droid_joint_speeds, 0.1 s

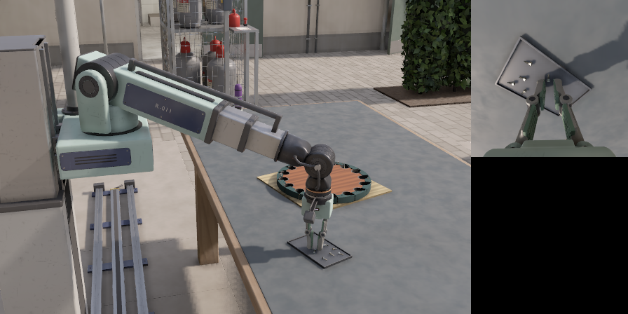R joints 29 73 65 65 0 -73 92, 543 -273 26, 0 0 -100, -86 51 0, 13. Torso joints 695. Base. Camera 83 -1375 728, 21 91 -37, 97 -22 -1

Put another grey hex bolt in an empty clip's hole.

[-0.02, -0.02, 0.004, 0.004, -0.05, 0.01, 0.04, 0.86, 0.000, 0.000, 0.000, 0.00]
